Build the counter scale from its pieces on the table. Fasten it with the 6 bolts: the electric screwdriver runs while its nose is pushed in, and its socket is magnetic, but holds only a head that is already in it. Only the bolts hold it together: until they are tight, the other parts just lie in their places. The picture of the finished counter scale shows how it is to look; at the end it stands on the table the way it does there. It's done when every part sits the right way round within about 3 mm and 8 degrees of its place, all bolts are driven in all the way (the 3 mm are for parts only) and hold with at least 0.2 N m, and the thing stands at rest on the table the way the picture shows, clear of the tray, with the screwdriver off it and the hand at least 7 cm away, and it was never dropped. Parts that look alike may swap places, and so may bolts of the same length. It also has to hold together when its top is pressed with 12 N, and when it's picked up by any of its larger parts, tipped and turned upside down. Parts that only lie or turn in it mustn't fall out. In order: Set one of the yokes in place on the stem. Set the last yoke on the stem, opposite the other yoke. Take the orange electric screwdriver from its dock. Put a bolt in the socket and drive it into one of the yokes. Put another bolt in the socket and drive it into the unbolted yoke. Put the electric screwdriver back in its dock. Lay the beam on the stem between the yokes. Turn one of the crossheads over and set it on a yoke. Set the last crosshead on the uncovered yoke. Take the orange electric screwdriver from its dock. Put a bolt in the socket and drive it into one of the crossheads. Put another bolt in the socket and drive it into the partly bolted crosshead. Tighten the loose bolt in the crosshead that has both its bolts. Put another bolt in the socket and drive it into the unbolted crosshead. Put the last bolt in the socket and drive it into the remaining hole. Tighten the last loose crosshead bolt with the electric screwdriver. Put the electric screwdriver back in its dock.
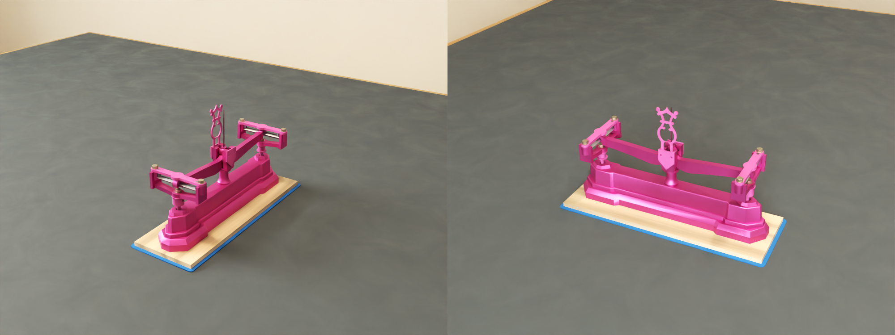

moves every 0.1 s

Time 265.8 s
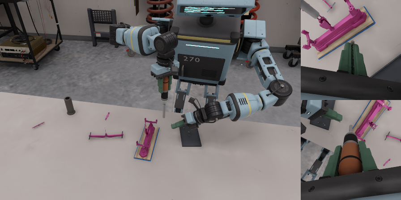C536 R514641458501600499416501446030e462600515 L525693458418555516552559562002e644651466

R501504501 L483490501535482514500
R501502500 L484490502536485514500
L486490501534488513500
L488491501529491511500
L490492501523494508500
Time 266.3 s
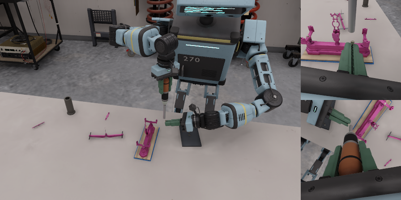C536 R515642458501600499416501446030e462600515 L516688458404523518522515596002e641668475

L494495501516497505500e494510508
L497497501509499503500
R500499500 L499498500504499502500
hold
hold
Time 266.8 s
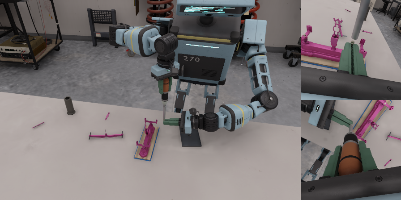C536 R515642458501600499416501446030e462600515 L515686458403515518518499598002e639671478

hold
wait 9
R500501500
R500503500
R500505500
R500506500
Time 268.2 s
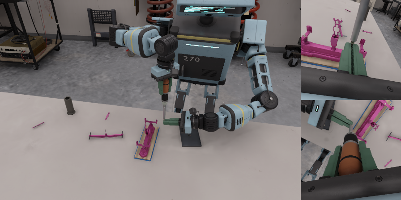C536 R515644458501600499416501446030e462601515 L515686458403515518518500598002e639671477

R500507500
R499507500
R499507500 L499497500500500504500
R499506500 L498497500501500508500
R500506500 L498497500501500510500
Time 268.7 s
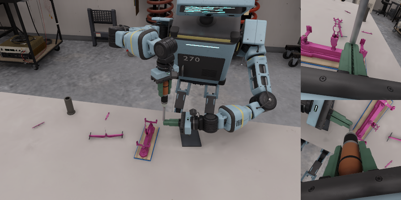C536 R514646458501600499416501446030e462602515 L514687458402511518518500598001e638675480

L499497500501500510500
L499497500501500508500
hold
hold
L500498501
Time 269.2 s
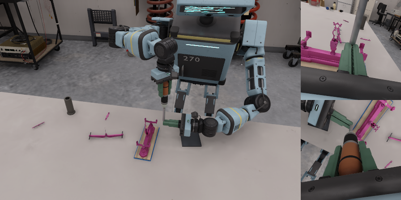C536 R514646458501600499416501446030e462602515 L514687458402501518518500598002e636680485

R501501501
R501498500
R500498500
L500499500
hold
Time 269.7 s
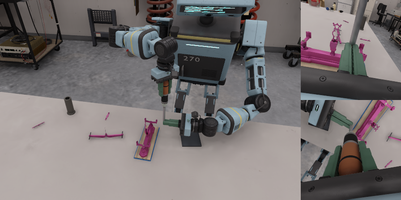C536 R514645458501600499416501446030e462602515 L514686458402501518518500598001e636680485

hold
hold
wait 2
L500500500500500501514
L500500500500500501513
hold
